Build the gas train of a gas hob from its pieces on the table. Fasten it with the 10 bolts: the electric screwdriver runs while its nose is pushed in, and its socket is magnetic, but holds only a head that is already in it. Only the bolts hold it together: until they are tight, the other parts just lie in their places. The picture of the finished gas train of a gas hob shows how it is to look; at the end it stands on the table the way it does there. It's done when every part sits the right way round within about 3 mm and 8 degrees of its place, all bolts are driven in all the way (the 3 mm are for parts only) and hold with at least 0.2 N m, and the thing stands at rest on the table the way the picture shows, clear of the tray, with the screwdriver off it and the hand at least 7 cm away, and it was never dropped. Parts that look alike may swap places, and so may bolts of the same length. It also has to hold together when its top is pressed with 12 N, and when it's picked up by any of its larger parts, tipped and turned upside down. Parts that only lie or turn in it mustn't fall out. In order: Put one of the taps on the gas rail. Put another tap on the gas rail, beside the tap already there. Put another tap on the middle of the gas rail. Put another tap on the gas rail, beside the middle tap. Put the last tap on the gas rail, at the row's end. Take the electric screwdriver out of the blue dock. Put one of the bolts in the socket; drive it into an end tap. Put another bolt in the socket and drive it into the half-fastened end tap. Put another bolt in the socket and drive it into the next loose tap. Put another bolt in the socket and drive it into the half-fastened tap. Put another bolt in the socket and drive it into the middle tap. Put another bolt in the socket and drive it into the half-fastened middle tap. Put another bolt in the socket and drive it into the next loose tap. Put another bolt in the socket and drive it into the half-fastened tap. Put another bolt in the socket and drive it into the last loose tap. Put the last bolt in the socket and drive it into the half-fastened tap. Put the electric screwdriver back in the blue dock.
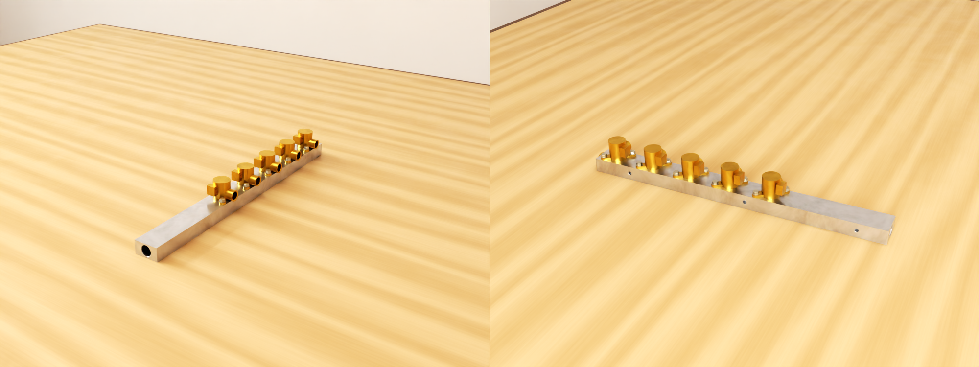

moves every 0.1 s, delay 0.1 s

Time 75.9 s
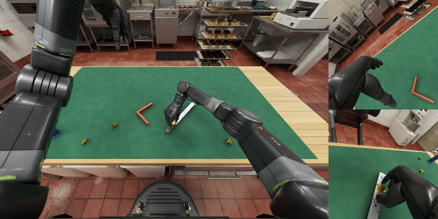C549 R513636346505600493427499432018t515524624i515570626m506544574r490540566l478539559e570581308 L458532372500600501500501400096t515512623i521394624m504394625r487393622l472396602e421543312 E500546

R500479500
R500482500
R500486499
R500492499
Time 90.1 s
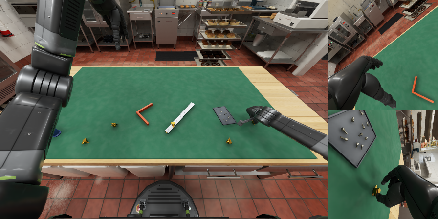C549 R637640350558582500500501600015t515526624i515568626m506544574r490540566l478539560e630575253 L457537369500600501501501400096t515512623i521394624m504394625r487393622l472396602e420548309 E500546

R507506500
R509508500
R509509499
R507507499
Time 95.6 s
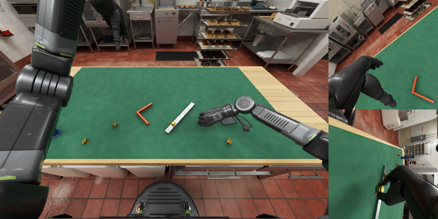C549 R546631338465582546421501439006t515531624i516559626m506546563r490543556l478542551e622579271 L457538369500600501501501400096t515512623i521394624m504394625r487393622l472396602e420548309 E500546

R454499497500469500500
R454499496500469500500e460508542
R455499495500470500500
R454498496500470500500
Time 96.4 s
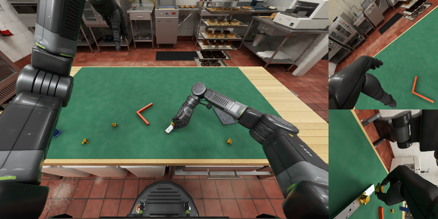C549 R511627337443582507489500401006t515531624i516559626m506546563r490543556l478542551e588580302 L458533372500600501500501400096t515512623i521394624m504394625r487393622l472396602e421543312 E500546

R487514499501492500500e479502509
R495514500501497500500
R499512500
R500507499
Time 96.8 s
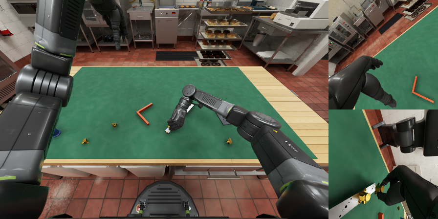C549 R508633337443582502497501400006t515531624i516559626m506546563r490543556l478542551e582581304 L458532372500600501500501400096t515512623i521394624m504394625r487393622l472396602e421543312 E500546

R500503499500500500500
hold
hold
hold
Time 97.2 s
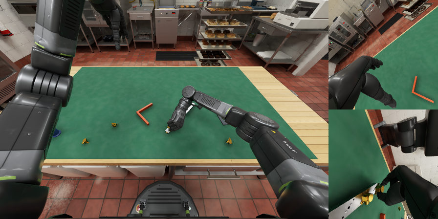C549 R508634337443582502497500400006t515531624i516559626m506546563r490543556l478542551e581582304 L458532372500600501500501400096t515512623i521394624m504394625r487393622l472396602e421543312 E500546

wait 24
R498500499499503498500
R496501499499507496500
R495502499498508495500
R497502499499505497500
R499502499
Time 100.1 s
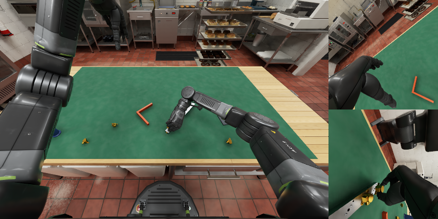C549 R506635337447584505489499401006t515531624i516559626m506546563r490543556l478542551e581582304 L458532372500600501500501400096t515512623i521394624m504394625r487393622l472396602e421543312 E500546

R500502499
R501502499
R500502499
R500502499
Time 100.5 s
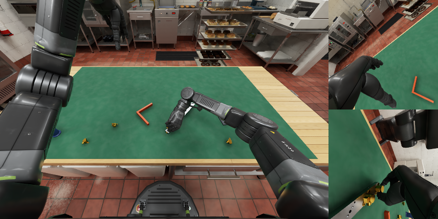C549 R506636337447585505488499401006t515531624i516559626m506546563r490543556l478542551e581583304 L458532372500600501500501400096t515512623i521394624m504394625r487393622l472396602e421543312 E500546

R500502499
R500503499
R500498499
hold
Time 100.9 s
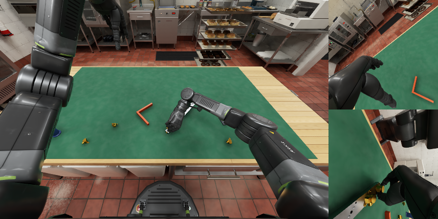C549 R506637337447585506488499401006t514532624i516559626m506546563r490543556l478542551e581583304 L458532372500600501500501400096t515512623i521394624m504394625r487393622l472396602e421543312 E500546

hold
hold
R500499499
hold
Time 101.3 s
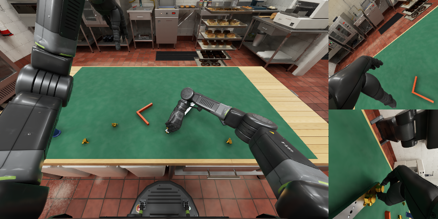C549 R506637337447585505488499401006t515531624i516559626m506546563r490543556l478542551e581583303 L458532372500600501500501400096t515512623i521394624m504394625r487393622l472396602e421543312 E500546

hold
hold
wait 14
Rt502509497
hold
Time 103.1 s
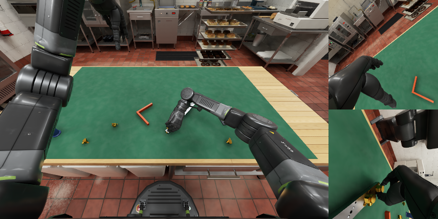C549 R506637337447585506488499401006t515532624i516559626m506546563r490543556l478542551e581583304 L458532372500600501500501400096t515512623i521394624m504394625r487393622l472396602e421543312 E500546

Rt502509498
hold
R500498499500501502500
R500498500500503503500
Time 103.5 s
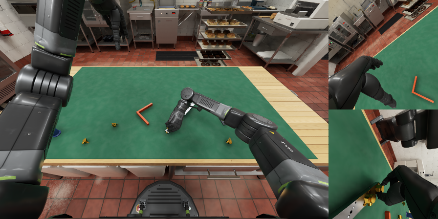C549 R506637337447584506488499401006t516532624i516559626m506546563r490543556l478542551e581583303 L458532372500600501500501400096t515512623i521394624m504394625r487393622l472396602e421543312 E500546

hold
hold
R500501499t500509497
R500503499
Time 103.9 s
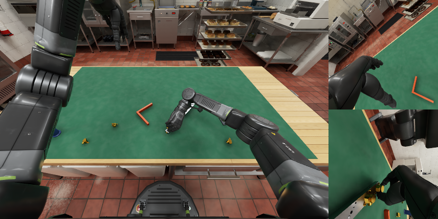C550 R505641334445583507486499401006t516532624i516559626m506546563r490543556l478542551e581589300 L457537369500600501501501400096t515512623i521394624m504394625r487393622l472396602e420548309 E500546

R500503499
R500502499
hold
R500499499t502508498
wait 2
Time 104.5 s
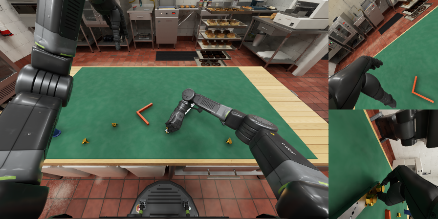C549 R506637338445583507485498401006t515532624i516559626m506546563r490543556l478542551e581584303 L458532372500600501500501400096t515512623i521394624m504394625r487393622l472396602e421543312 E500546

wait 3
Rt501505499i501495498
Rt500501500i500499500
Rt500499500i500501500
Rt500499500i500501500
Rt500498500i500502500
Rt500497500i499502500
Rt500495500i499507500m500499503r500499502l500499501
Ri499505499r500499503l501497503
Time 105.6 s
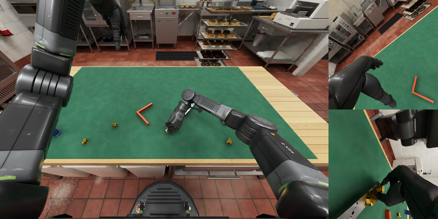C549 R506637337445583507485499401010t515529624i515562626m506546563r490543556l478542551e582584303 L458532372500600501500501400096t515512623i521394624m504394625r487393622l472396602e421543312 E500546

Rt500499500m500499507r500498507l500498505
Ri500501500m500500503r500499506
Rm500498505l500500502
Ri500499500m500499504r500500502l500500502
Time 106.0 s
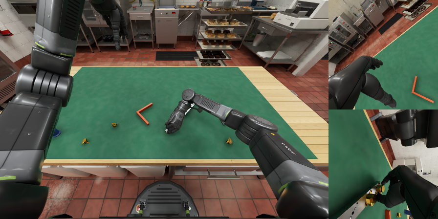C549 R506637337445583507485498401015t515526624i515568626m506544568r490540563l478539556e582584303 L458532372500600501500501400096t515512623i521394624m504394625r487393622l472396602e421543312 E500546

R501498499m500499504r500500502
R502496499l500500502
R503493499m500500502r500500502l501500502
R505489498m500501502
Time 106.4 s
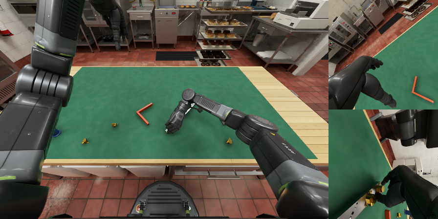C549 R506637337445583507485498401013t515526624i515567625m507543572r490541565l478539558e582584303 L458532372500600501500501400096t515512623i521394624m504394625r487393622l472396602e421543312 E500546

R506486498l500500501
R507483499
R506483499
R505486499
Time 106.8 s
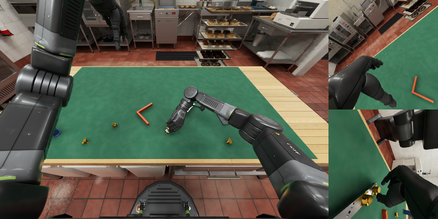C549 R508632337445583507485499401014t515526624i515567625m507543574r490540566l479539559e585582302 L458532372500600501500501400096t515512623i521394624m504394625r487393622l472396602e421543312 E500546

R503491499
R502495499
hold
hold
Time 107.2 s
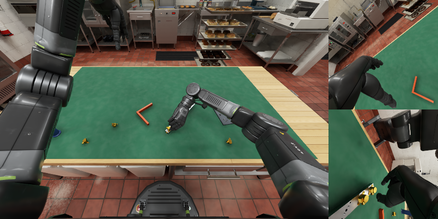C550 R509633334445583507486499401014t515526624i515567625m507543574r490540566l479539559e586586299 L457537369500600501501501400096t515512623i521394624m504394625r487393622l472396602e420548309 E500546

R500499499
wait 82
R503499498500501500500
R508499496500503500500
R518499494499507499500t500499500i500501500
R529498492498511498500e531497484
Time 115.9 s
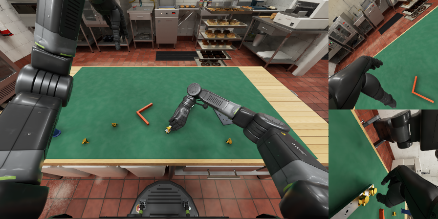C549 R512628336446583508483498402014t515526624i515567625m507543574r490540566l479539559e591581300 L458532372500600501500501400096t515512623i521394624m504394625r487393622l472396602e421543312 E500546

R540497490497515498500
R548496486497518498500
R551496484496520497500t500499500i500501500
R551496484496521497500e545488461
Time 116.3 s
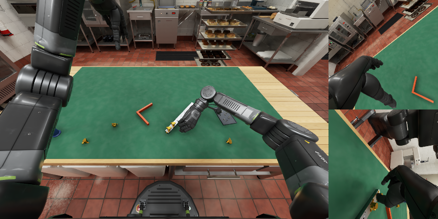C550 R528633330451586516462496408015t515526624i515568625m507544574r490540566l479539559e608584285 L457537369500600501501501400096t515512623i521394624m504394625r487393622l472396602e420548309 E500546

R550496485496520497500i500501500
R550497486496520497500
R550497486496520497500t501499500i500501500
R550498486496520497500
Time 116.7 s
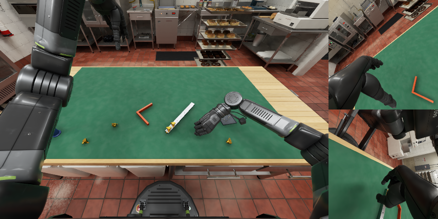C549 R549632324461589524436493423016t514525624i515569626m507544574r490540566l479539559e623578268 L457537369500600501501501400096t515512623i521394624m504394625r487393622l472396602e420548309 E500546

R550498485496520497500t500498500i500501500
R550497485497520497500t500499500i500501500
R549497485497520497500t500499500
R548498485497520497500
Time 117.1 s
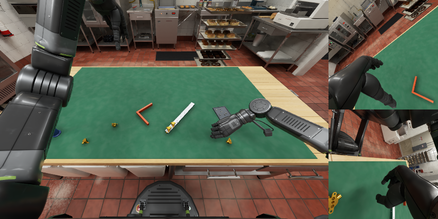C549 R570631319472591530417493444018t515523624i515570626m507544574r490540566l479539559e632569252 L457537369500600501501501400096t515512623i521394624m504394625r487393622l472396602e420548309 E500546

R543502487497517497500
R535508490497514498500
R524513494498510498500
R513516496499506499500
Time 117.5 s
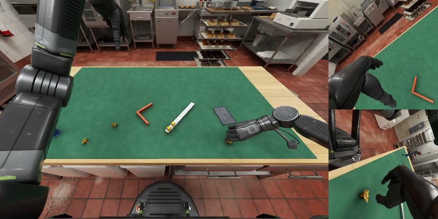C549 R587634315482594531407494465019t515523624i515570626m507544574r490540566l479539559e635562243 L457537369500600501501501400096t515512623i521394624m504394625r487393622l472396602e420548309 E500546

R505514498
R502511499
R500506499
hold
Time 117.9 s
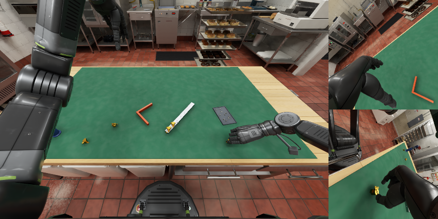C549 R590639314484594531405494468019t515523624i515570626m507544574r490540566l479539559e635563243 L457537369500600501501501400096t515512623i521394624m504394625r487393622l472396602e420548309 E500546

hold
hold
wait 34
R499501501
R499504502
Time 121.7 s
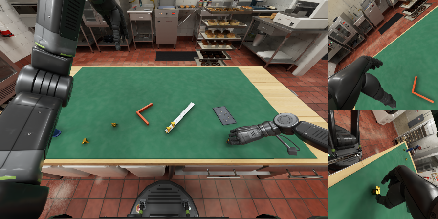C549 R590640314484594531405494468019t515523624i515570626m507544574r490540566l479539559e635564243 L457537369500600501501501400096t515512623i521394624m504394625r487393622l472396602e420548309 E500546

R498508503
R498511504
R498511504e498505508
R498509504
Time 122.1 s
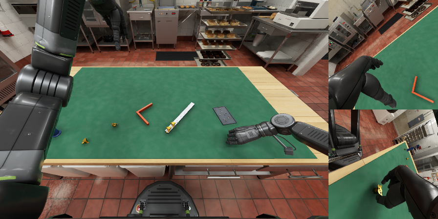C549 R589644316484594531405494468019t515523624i515570626m507544574r490540566l479539559e634566245 L457537369500600501501501400096t515512623i521394624m504394625r487393622l472396602e420548309 E500546

R499505502
R498503500
hold
hold
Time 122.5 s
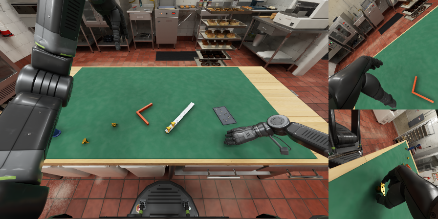C549 R589646317484594531405494468019t515523624i515570626m507544574r490540566l479539559e634567246 L457537369500600501501501400096t515512623i521394624m504394625r487393622l472396602e420548309 E500546

hold
Rt500505500i500495500
hold
Ri500494500
Rt500504500i500494500
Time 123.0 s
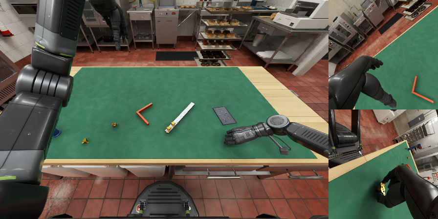C549 R589646317484594531405494468014t515526624i515567626m507544574r490540566l479539559e634567247 L457537369500600501501501400096t515512623i521394624m504394625r487393622l472396602e420548309 E500546

Rt500504500i500499500
Rt500501500i500496499
Rt501505499i501492498m500500498r500500499l500500499
Rt501508498i501489497m500500497r500500497l501500497
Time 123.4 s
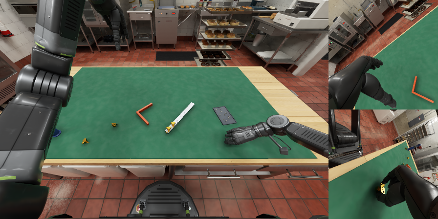C549 R589646317484594531405494468012t515528625i515565626m507544574r490540566l479539559e634567247 L457537369500600501501501400096t515512623i521394624m504394625r487393622l472396602e420548309 E500546

Rm500500497
Rt501510497i502490497m500500497r500500497
Rm500500497r500500497l500500498
Rt501509498m500500497l500500498
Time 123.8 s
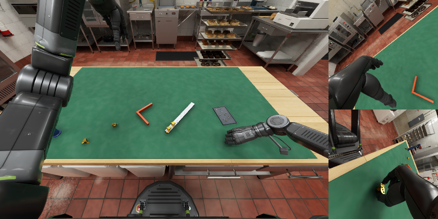C549 R589646317484594531405494468010t515528624i515563625m507544570r490540562l479539556e634567247 L457537369500600501501501400096t515512623i521394624m504394625r487393622l472396602e420548309 E500546

Rm500500497r500500497l500500498
Rm500500497r500500497l500501498
Rm500500497l500501498
Rm500500497r500501497l500501498
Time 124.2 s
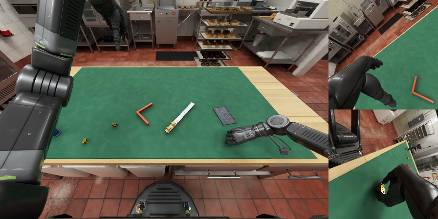C549 R589646317484594531405494468010t515528624i516563625m507544567r491540559l479540554e634567247 L457537369500600501501501400096t515512623i521394624m504394625r487393622l472396602e420548309 E500546

Rm500500497l500501498
Rm500501498
Rr499501499l500501499 Li499500500m500504500
Li498500500m500524497r500516501l500505502
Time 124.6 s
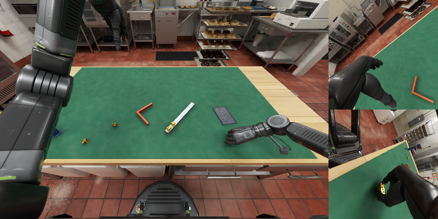C549 R589646317484594531405494468011t515528624i516563625m507544563r491541557l479541551e634567247 L457537369500600501501501400096t515512623i521394624m504394625r487393622l472396602e420548309 E500546

Rr499501499 Li496500500m501551480r500543492l502529507
Rr500501499 Li495500500m502555456r502562465l506558491
Lm502534457r503548448l507558463
Ri501491498 Lm501512473l505533455
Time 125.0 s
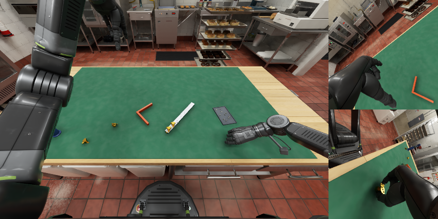C549 R589646317484594531405494468011t515528624i516563625m507545563r490542556l478542551e634567247 L457537369500600501501501400073t515512623i516395624m506454586r489457590l478454594e420548309 E500546

Ll501507467
Rt501509498 Lm500501495l500500489
Lr500499495l500500495
Ri501490497
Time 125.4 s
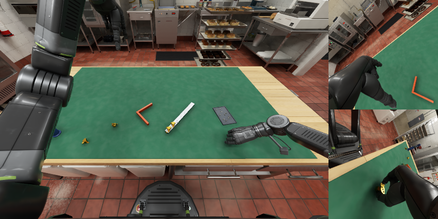C549 R589646317484594531405494468011t515529624i515564626m507545563r490543556l478542551e634567247 L457537369500600501501501400071t515512623i515396624m506456576r490461570l479461562e420548309 E500546

Lt500499501i500499500
R499498500
R499496500
R499489500
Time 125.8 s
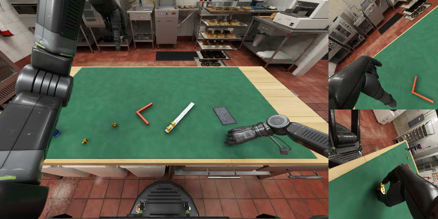C549 R589646317484594531405494468011t515529624i515563625m507545563r490543556l478542551e634567247 L457537369500600501501501400071t515511623i515396624m506456575r490460566l478461560e420548309 E500546

R499482499
R496475500498501500500
R492471502494503500500
R484471507489506502500
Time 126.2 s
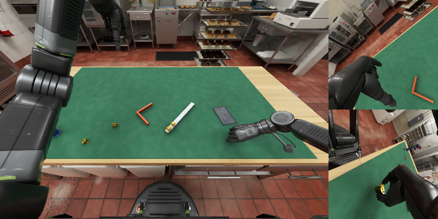C549 R588637317484595528405493470011t515528624i515563625m507545563r490543556l478542551e634564246 L457537369500600501501501400070t515511623i515396624m506456575r490460566l478461560e420548309 E500546

R476477512484510503500
R469482516478513503500
R463485519473515504500
R460488520471516504500
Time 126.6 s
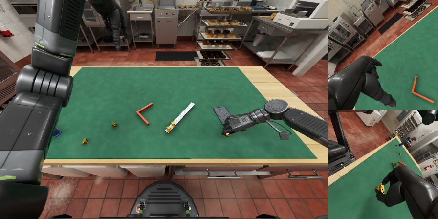C549 R578630321483598507402484486011t515528624i515563625m507545563r490543556l478542551e632568252 L457537369500600501501501400070t515511623i515396624m506456575r490460566l478461560e420548309 E500546

R459490519471517504500e481514540
R461491518471517504500
R462492518471518505500 Lt500496501i500505501
R461492519470518505500 L500502498501501498500t500493502i500508502m500500499
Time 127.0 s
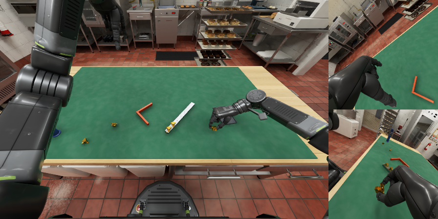C550 R560626328473591468404479521011t515528624i515563625m507545563r490543556l478542551e623575271 L457537369500600501501501400069t515510624i515397624m506456575r490460566l478461560e420548309 E500546

R460493519471517504500 L500509498502503495500t500485503i500515503m500500497r500500498l501499498e490512497
R459493518471517504500 L501519497503506490500t500474503i500525503r500500497l501500497e478522493
R460494518471517504500 L502527494505509485500t501463500i502536500m500500497r500500497l501500497e470534489
R461495517471517504500 L504538492507513480500t501468497i502531497m500500497r500500497l501500497
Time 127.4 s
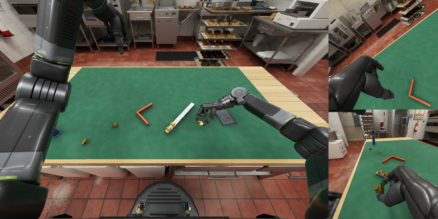C549 R547621336460573445412487547011t515528624i515563625m507545563r490543556l478542551e616576281 L460540370509600504495505400038t515490627i515418628m506456572r490460564l479461558e417550309 E500546

R463495517471517504500e479508518 L505543490508516476500t502472494i503526494
R462495517470518505500 L505549489508517474500t501489496i501509496l500500499
R463495517471518505500 L505551488509517473500t500499499i499498500m500500502r500500502l500500502
R462495515471518505500e480517507 L506553489509517473500t498513502i498486502m500500504r500499503
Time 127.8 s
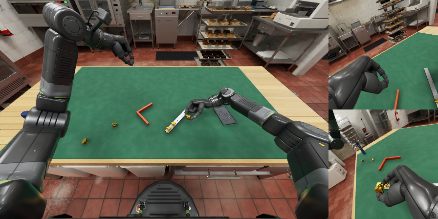C550 R528620342439540432428509569011t515528624i515563625m507545563r490543556l478542551e605583288 L463563365546588509476523406000t517461622i518445623m506456570r490460562l479461556e403584295 E500546

R461495514471517504500t500509498e480521504 L507553491509517473500i498487502m500500502r500499503
R460495514470517504500 L508554492509517473500t499511501i498490501m500500502r500500502l500500502
R461494515470518504500e483517503 L508555493509517473500t500503500i499497500m500500502
R462493515470518505500 L507553493509516474500t500504500i499497500r500501501l500500502
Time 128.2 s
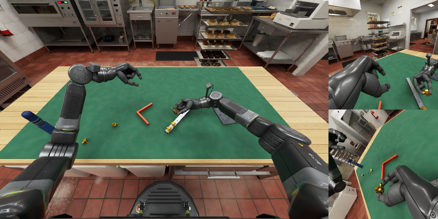C549 R512612351422509438445536575010t515529624i515563625m507545563r490543556l478542551e598586293 L467579365576564504467545417015t515474624i516432625m506456573r491459565l479461559e407604282 E500546

R462494514471518505500e485514501 L508551493509516475500
R465495512473516504500 L511546493508514478500
R470495510476514504500 L515538494506511482500
R478496508482510503500 L518528494504508488500t500501500
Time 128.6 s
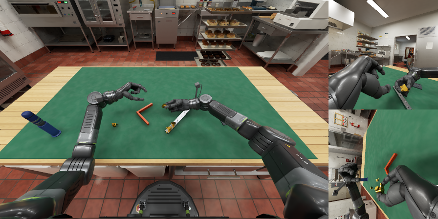C549 R499610357411486456457559569010t514529624i515563625m507545563r490543556l478542551e593590294 L471596363592540495469562428018t515476624i515430625m506456574r491460566l479461560e417614276 E500546

R484496504488507502500 L521519495503505493500
R491497502493504501500t501509498 L520512496
R497499500497502500500 L517507497
L513503497e500501499
